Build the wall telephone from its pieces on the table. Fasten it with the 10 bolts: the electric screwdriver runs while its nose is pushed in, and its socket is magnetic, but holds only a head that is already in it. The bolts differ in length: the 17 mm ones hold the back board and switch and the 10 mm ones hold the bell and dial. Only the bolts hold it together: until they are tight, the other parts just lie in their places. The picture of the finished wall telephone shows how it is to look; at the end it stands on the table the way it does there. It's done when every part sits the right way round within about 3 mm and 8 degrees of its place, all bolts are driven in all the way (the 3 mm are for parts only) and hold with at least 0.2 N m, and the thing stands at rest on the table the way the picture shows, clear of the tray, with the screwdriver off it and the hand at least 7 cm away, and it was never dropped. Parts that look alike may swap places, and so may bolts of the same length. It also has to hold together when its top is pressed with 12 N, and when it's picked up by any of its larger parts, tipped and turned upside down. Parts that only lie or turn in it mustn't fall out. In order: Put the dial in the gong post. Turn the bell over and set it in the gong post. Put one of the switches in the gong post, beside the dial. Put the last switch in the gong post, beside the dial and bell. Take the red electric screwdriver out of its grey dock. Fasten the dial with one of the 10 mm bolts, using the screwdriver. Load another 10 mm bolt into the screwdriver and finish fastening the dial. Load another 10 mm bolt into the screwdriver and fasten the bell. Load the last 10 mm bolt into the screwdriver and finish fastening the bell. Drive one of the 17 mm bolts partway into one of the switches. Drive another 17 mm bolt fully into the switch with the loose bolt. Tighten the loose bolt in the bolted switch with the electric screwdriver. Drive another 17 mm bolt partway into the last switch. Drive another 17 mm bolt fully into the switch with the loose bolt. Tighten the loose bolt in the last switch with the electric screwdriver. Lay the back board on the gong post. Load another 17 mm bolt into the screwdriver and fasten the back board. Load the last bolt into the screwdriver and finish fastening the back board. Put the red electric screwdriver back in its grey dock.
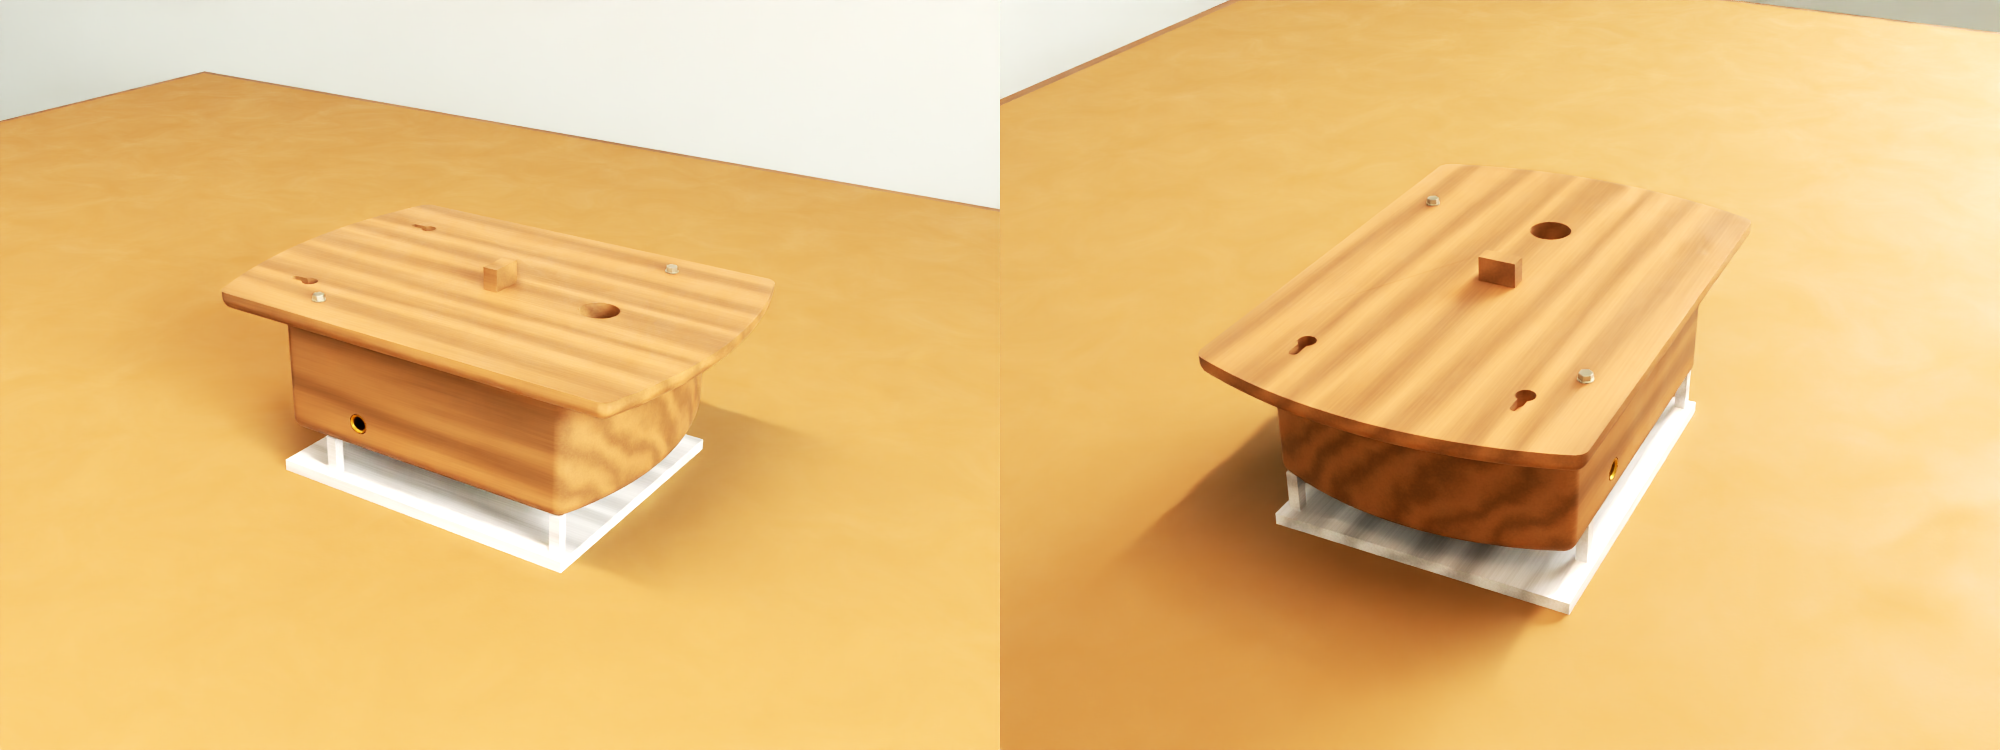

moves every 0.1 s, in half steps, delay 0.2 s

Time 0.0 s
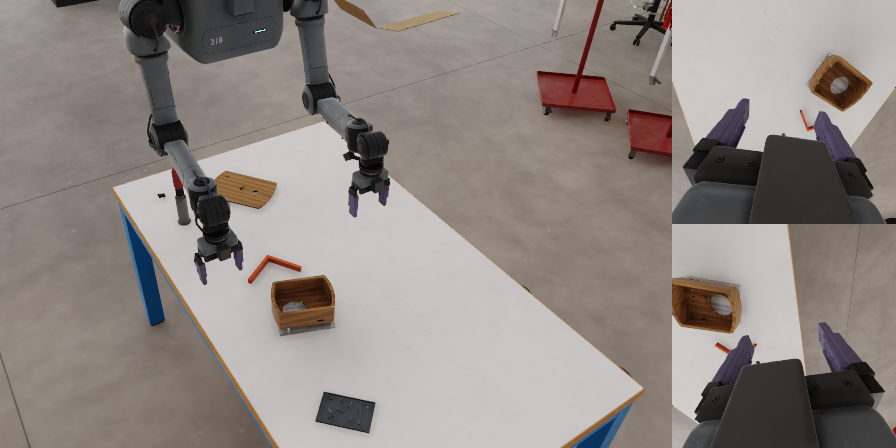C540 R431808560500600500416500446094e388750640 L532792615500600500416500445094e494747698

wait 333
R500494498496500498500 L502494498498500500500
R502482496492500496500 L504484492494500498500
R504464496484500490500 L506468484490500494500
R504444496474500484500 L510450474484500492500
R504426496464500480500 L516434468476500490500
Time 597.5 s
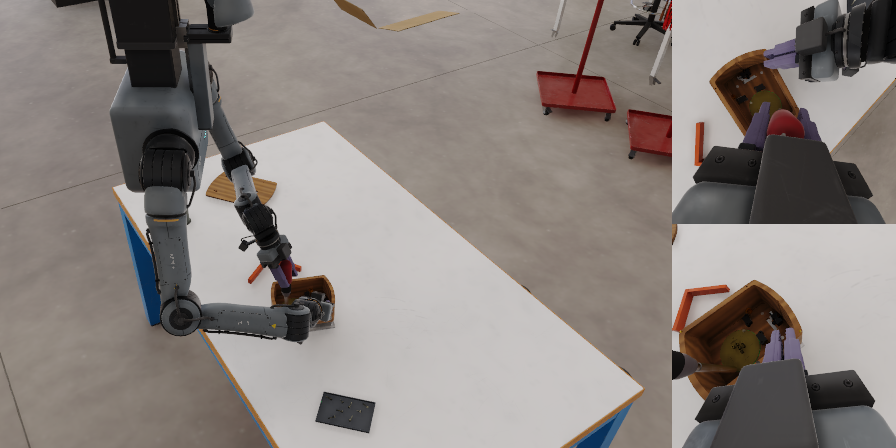C540 R501854579524563574595500469008e414793513 L476831579539590481455501411040e430797675

hold
hold
hold
hold
hold
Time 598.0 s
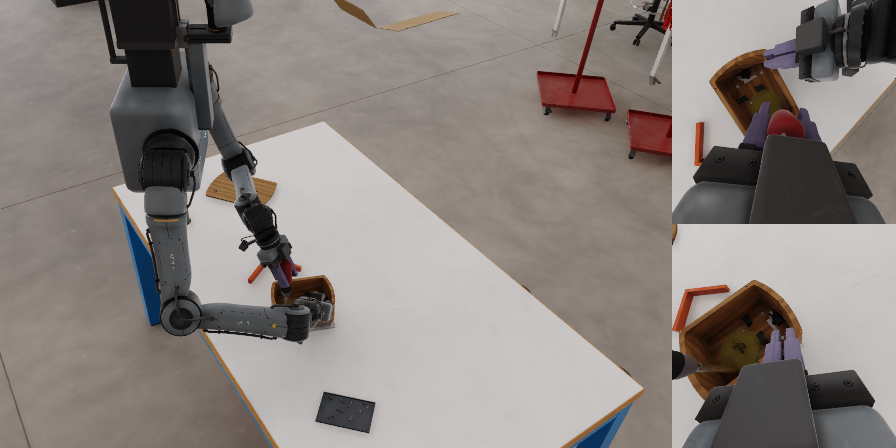C540 R501854579524563574595500469008e414793513 L476831579539590481455501411040e430797675

hold
hold
hold
hold
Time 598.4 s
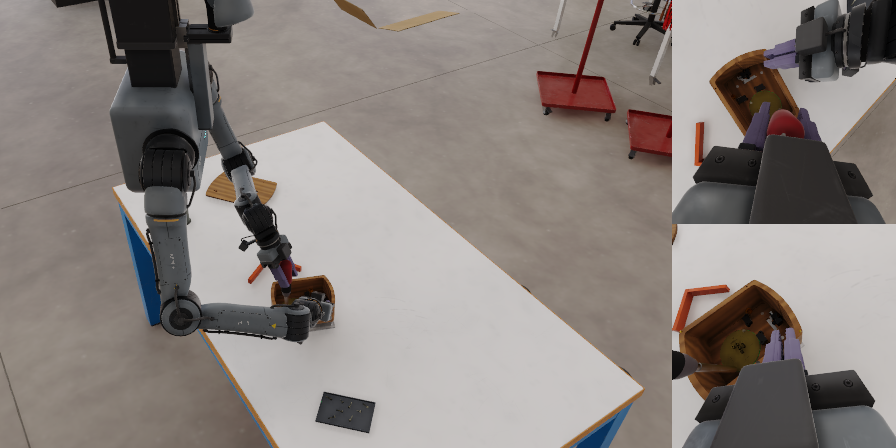C540 R501854579524563574595500469008e414793513 L476831579539590481455501411040e430797675

hold
hold
hold
hold
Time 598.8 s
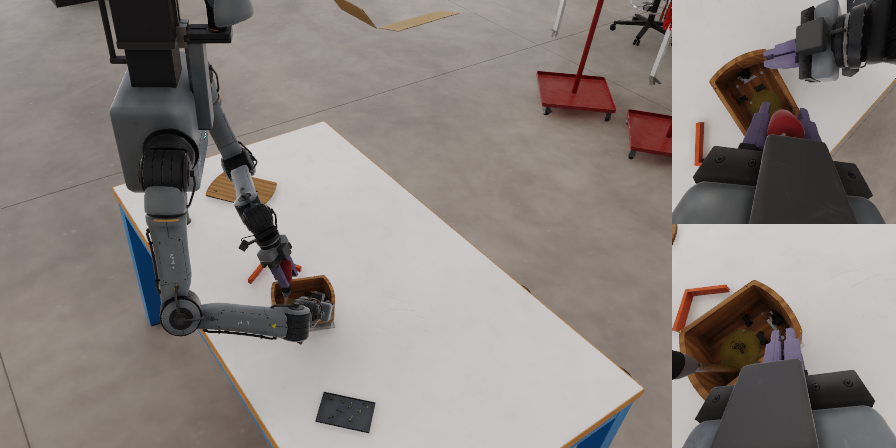C540 R501854579524563574595500469008e414793513 L476831579539590481455501411040e430797675

hold
hold
hold
hold
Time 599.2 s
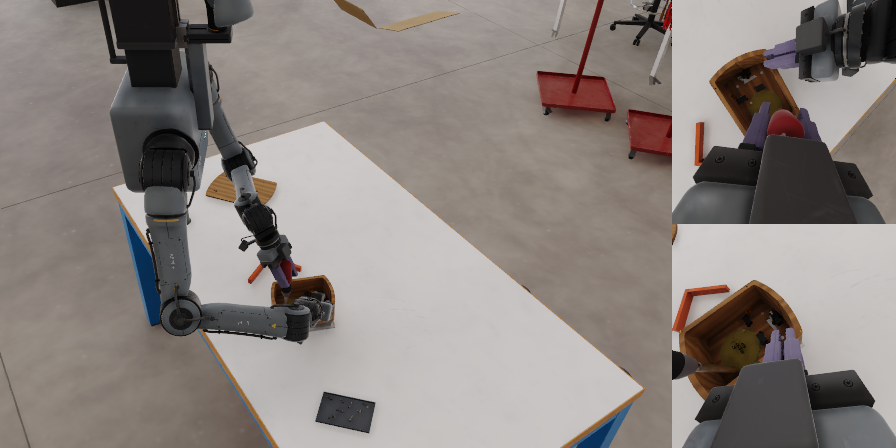C540 R501854579524563574595500469008e414793513 L476831579539590481455501411040e430797675

hold
hold
L498504501
L498498501
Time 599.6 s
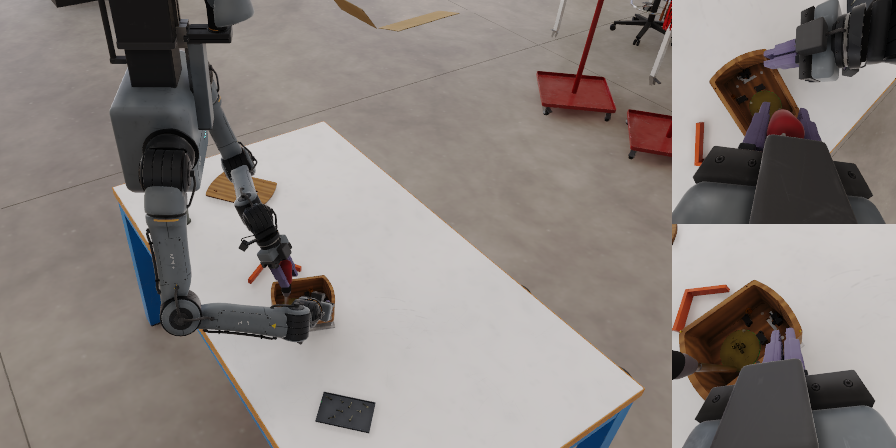C540 R501854579524563574595500469008e414793513 L476831579539590481455501411040e430797675

L498498501
hold
L498510501
L497518502
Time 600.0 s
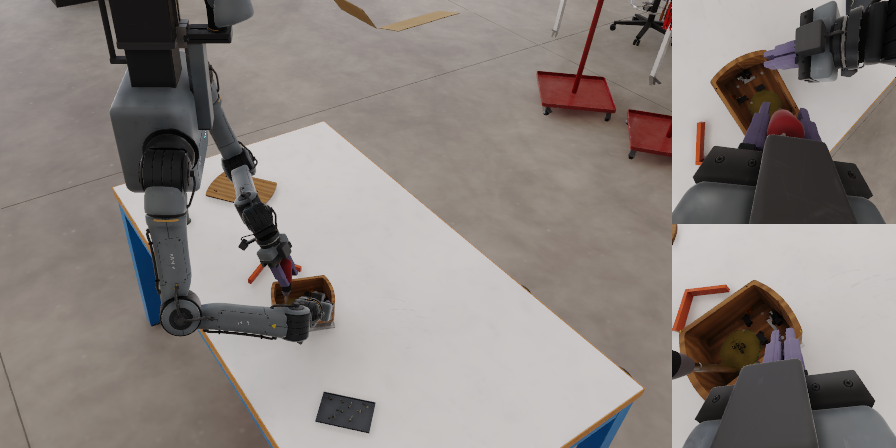C540 R501854579524563574595500469008e414793513 L476830579539590481455501411040e430797675

L497516502
hold
hold
hold
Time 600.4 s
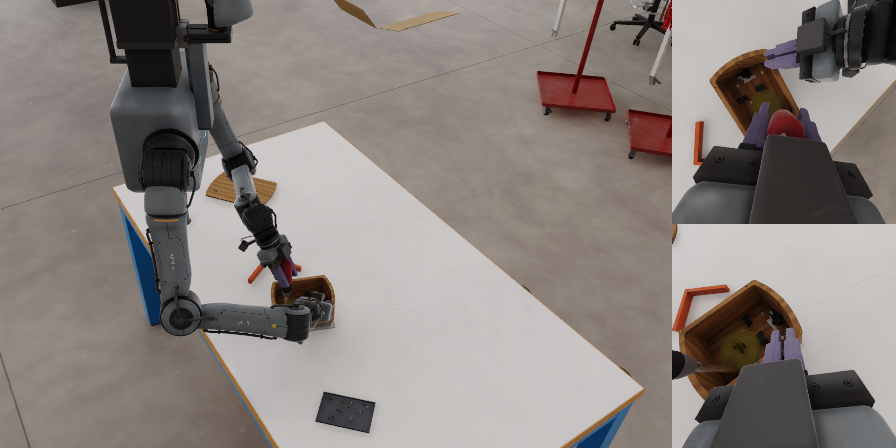C540 R501854579524563574595500469008e414793513 L476831579539590481455501411040e430797675

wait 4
L498512501
hold
hold
hold
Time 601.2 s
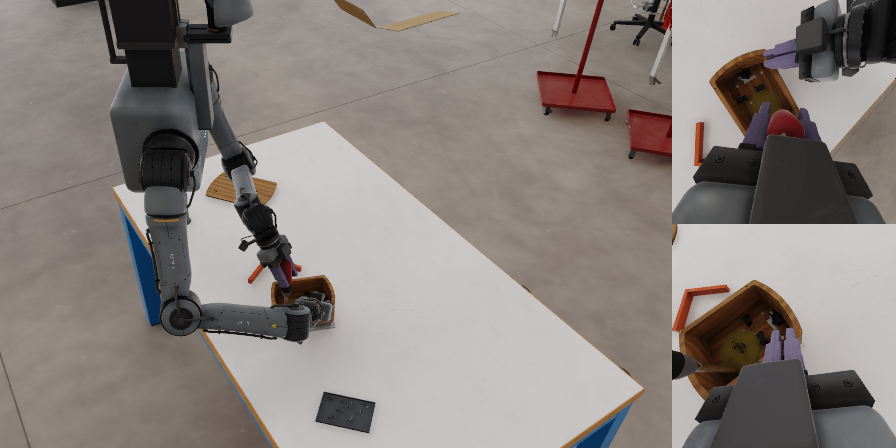C540 R501854579524563574595500469008e414793513 L476831579539590481455501411040e430797675

hold
hold
hold
hold
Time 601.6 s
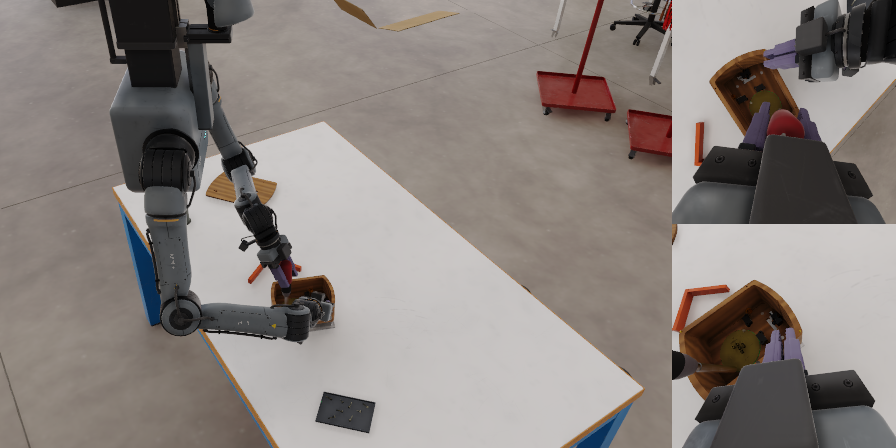C540 R501854579524563574595500469008e414793513 L476831579539590481455501411040e430797675

hold
hold
hold
hold
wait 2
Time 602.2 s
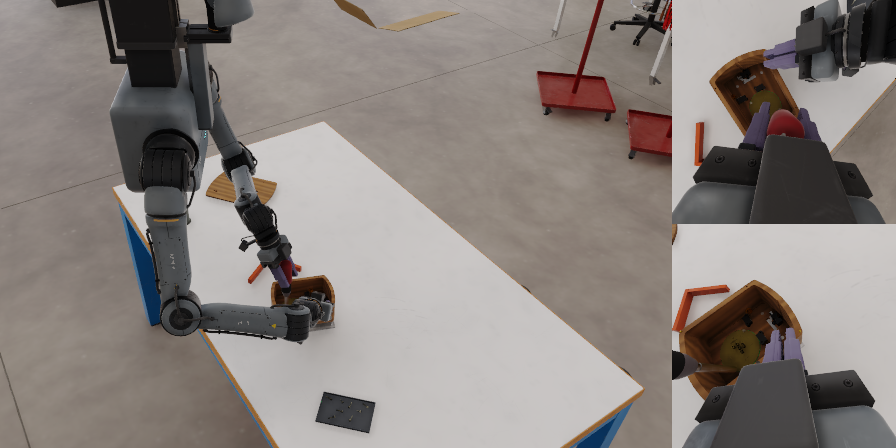C540 R501854579524563574595500469008e414793513 L476831579539590481455501411040e430797675

hold
hold
hold
hold
hold
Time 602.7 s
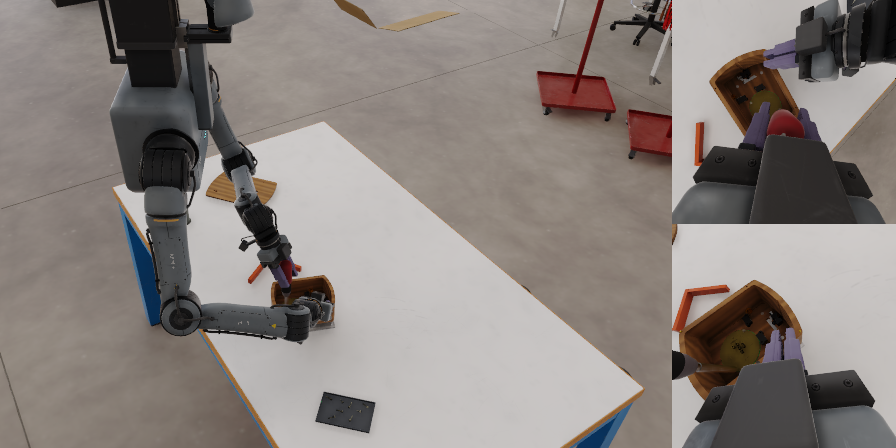C540 R501854579524563574595500469008e414793513 L476831579539590481455501411040e430797675

hold
hold
hold
hold
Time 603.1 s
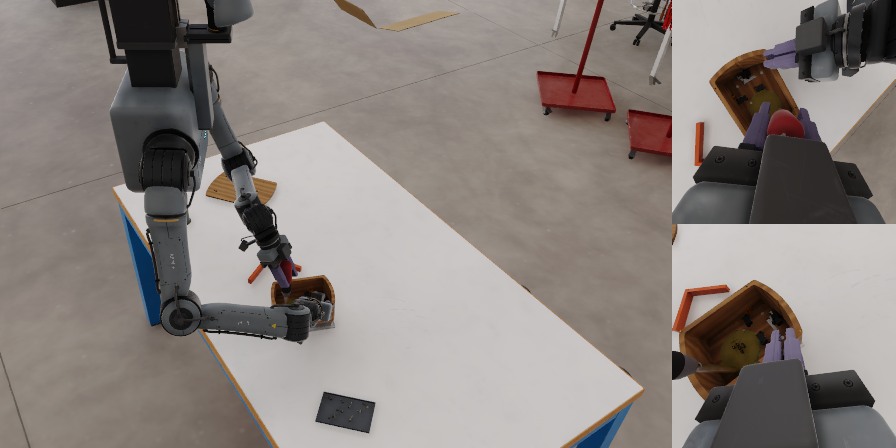C540 R501854579524563574595500469008e414793513 L476831579539590481455501411040e430797675

hold
hold
hold
hold
hold
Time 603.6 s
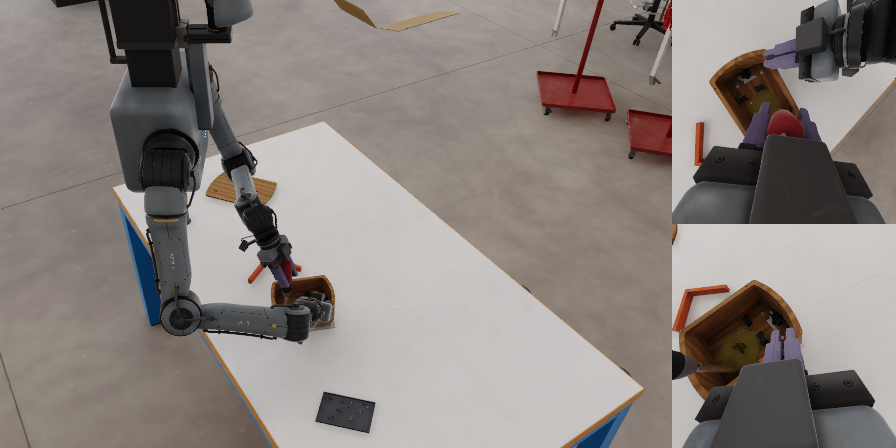C540 R501854579524563574595500469008e414793513 L476831579539590481455501411040e430797675

hold
hold
hold
hold
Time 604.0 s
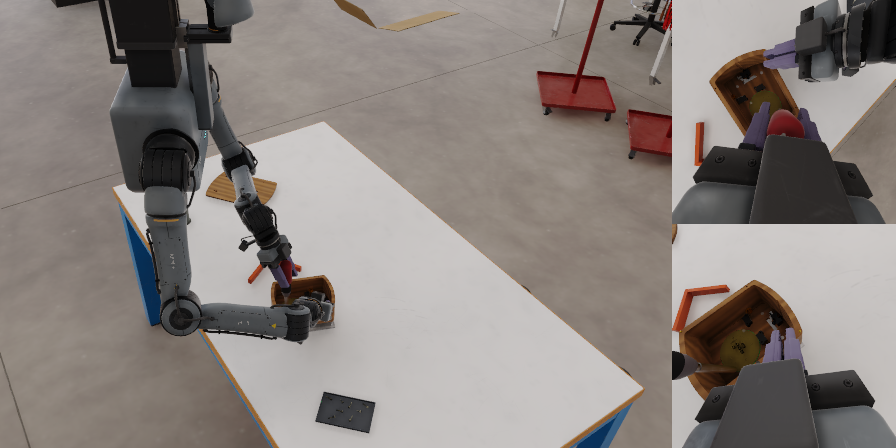C540 R501854579524563574595500469008e414793513 L476831579539590481455501411040e430797675

hold
hold
hold
hold
hold
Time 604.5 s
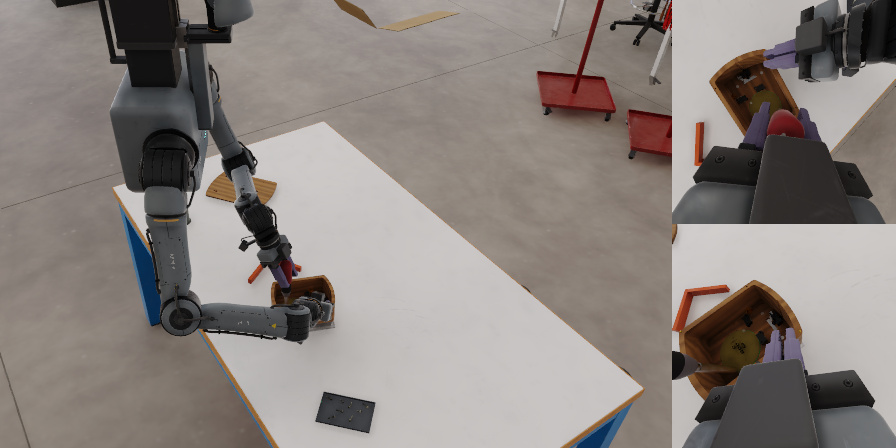C540 R501854579524563574595500469008e414793513 L476831579539590481455501411040e430797675

hold
hold
hold
hold
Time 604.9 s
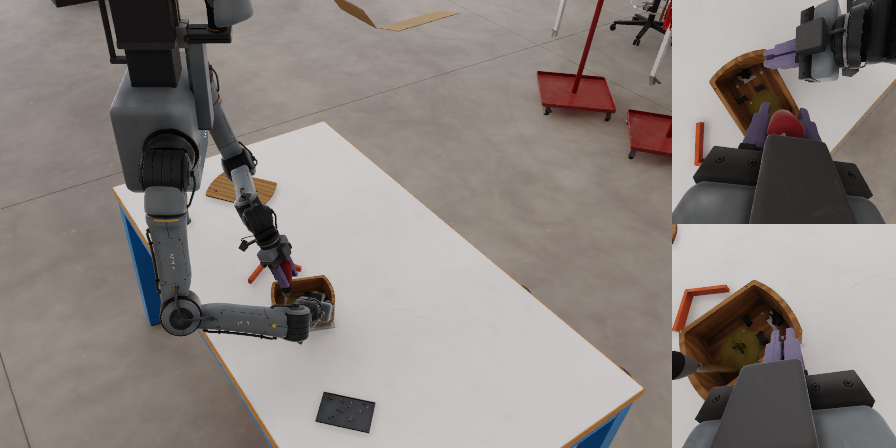C540 R501854579524563574595500469008e414793513 L476831579539590481455501411040e430797675

hold
hold
hold
hold
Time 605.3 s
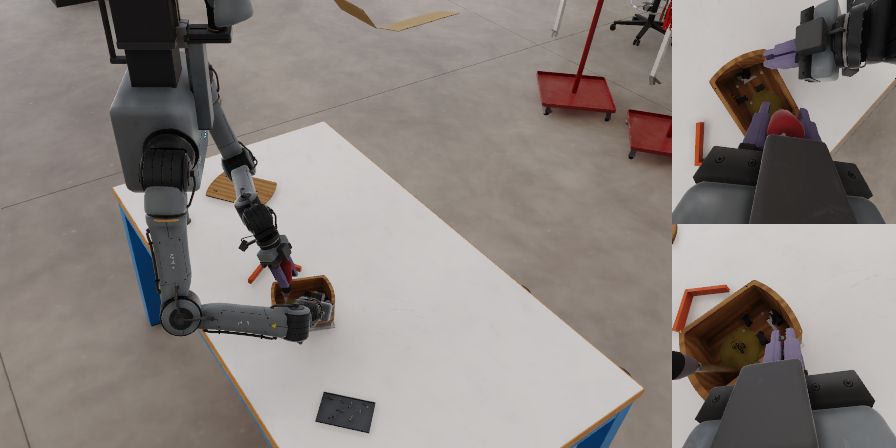C540 R501854579524563574595500469008e414793513 L476831579539590481455501411040e430797675

hold
hold
hold
hold
hold
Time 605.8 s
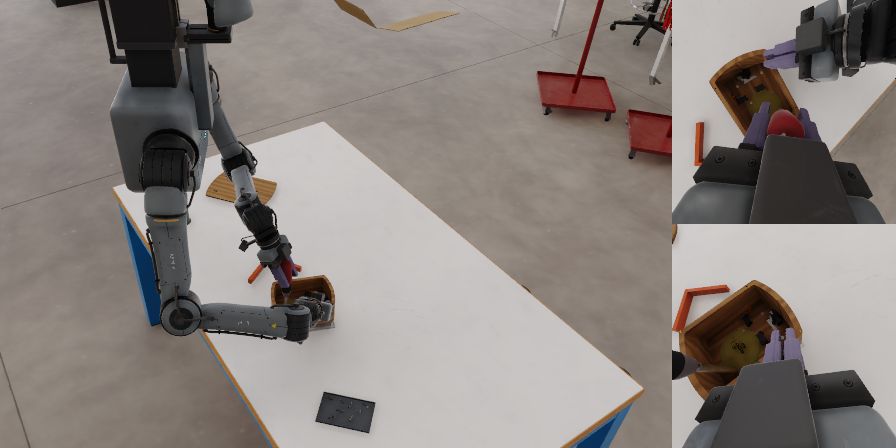C540 R501854579524563574595500469008e414793513 L476831579539590481455501411040e430797675

hold
hold
hold
hold
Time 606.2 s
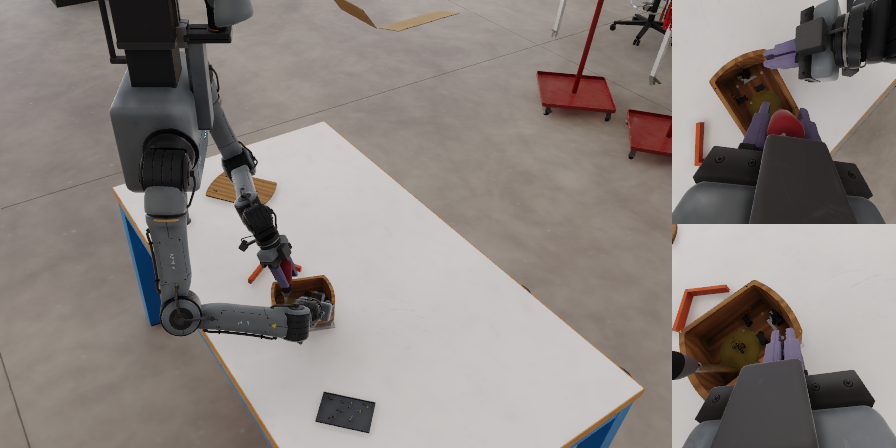C540 R501854579524563574595500469008e414793513 L476831579539590481455501411040e430797675

hold
L497506502
L496500500
L497498502501494502500
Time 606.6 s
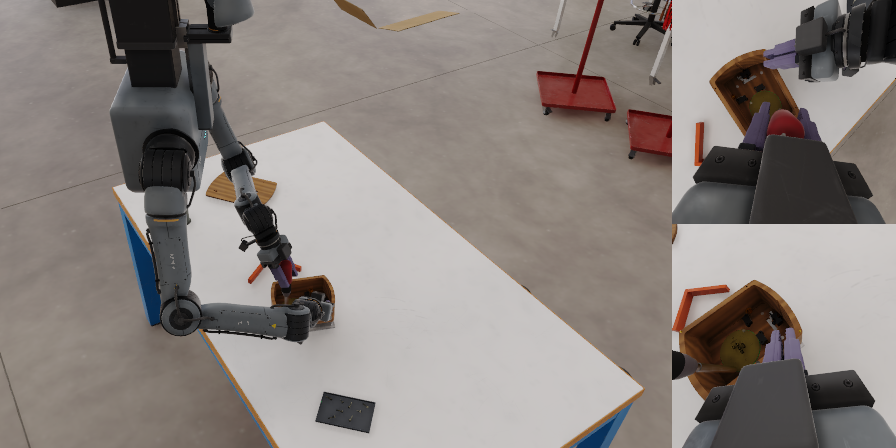C540 R501854579524563574595500469008e414793513 L476830579539590481455501411040e430797675

L497502502501484502500
L498500504499484503500
L497494502
L497482499
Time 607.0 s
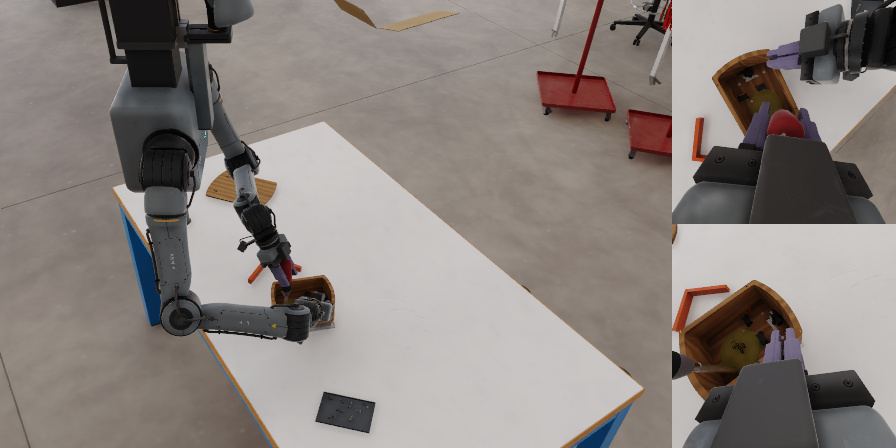C540 R501854579524563574595500469008e414793513 L476830579540590484462501407040e434796674

L499464498501500502500
R498502501 L499446498
R498494501 L500434500
R501482497497502499500 L500432500
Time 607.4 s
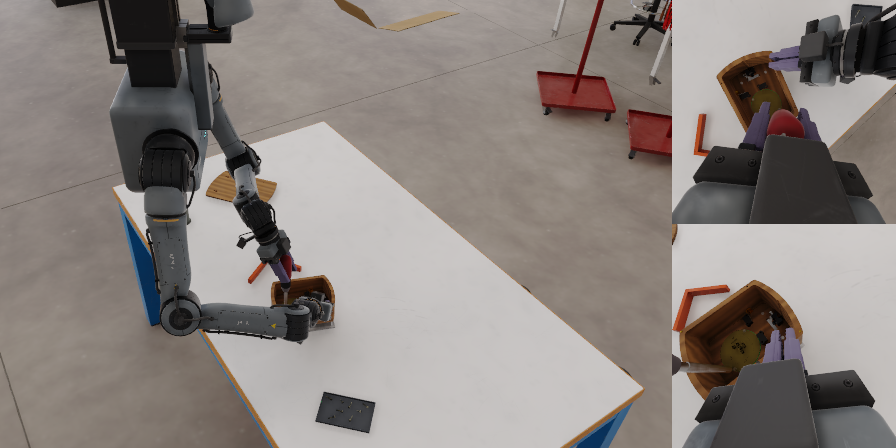C540 R501854579524563574595500469008e414793513 L475823579540590485463501407040e435795673

R505472493493504495500 L502438499
R509472483485506490500 L501458497
R515474478478510485500 L502480499
R519480470470516481500
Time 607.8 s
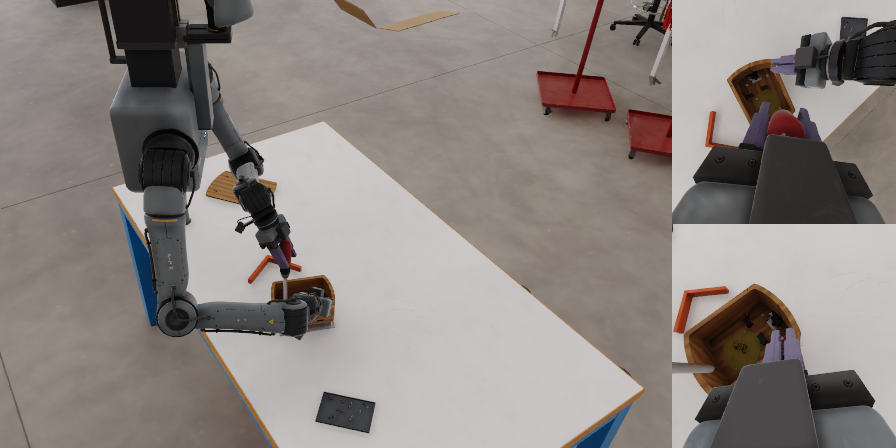C540 R502849577528567569594495467008e411792511 L475810579540590485462501407040e437794670

R524486463463518476500
R526488457459518473500
R528488456457520474500
R527488454457520474500 L500498500499500498500
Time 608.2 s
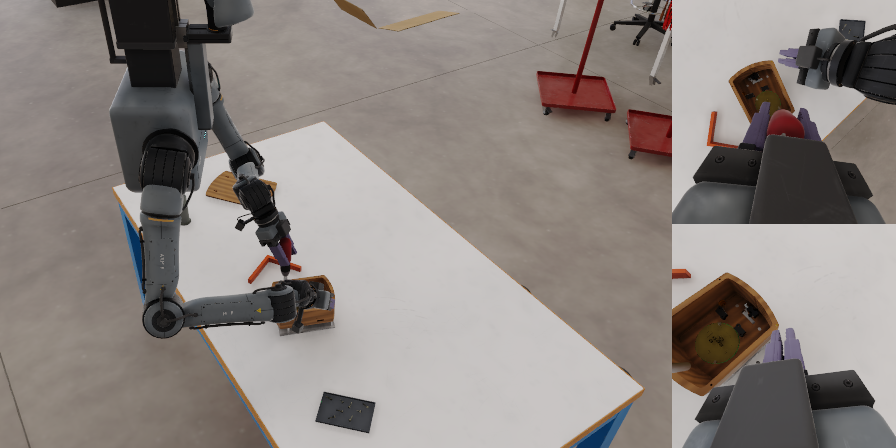C540 R507845569548575545586469460008e403791509 L476809579540590485463501407040e438794669

R525490453455518475500
R522494447453516479500
R518494440452516482500e496502505
R516494437452516486500e512508509
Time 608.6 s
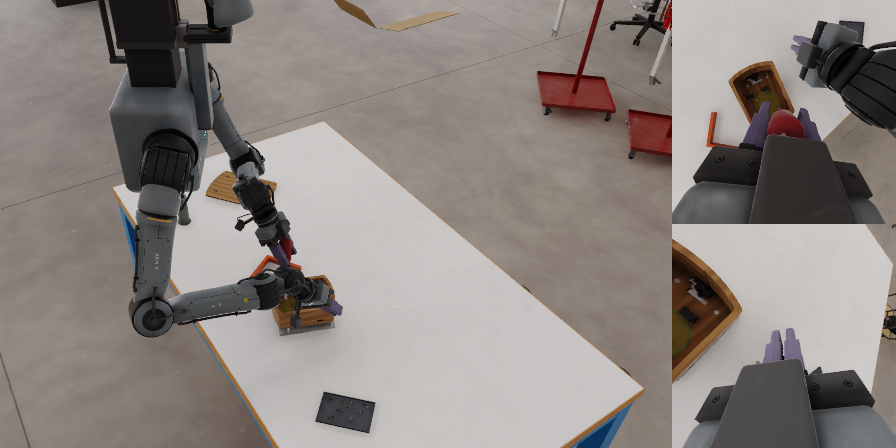C540 R513843558565575511573442465008e397790509 L476809579541590484463501407040e438794670

R513500435452516493500 L498500501
R513502427453514502500
R513506423456512512500
R511514424463508524500
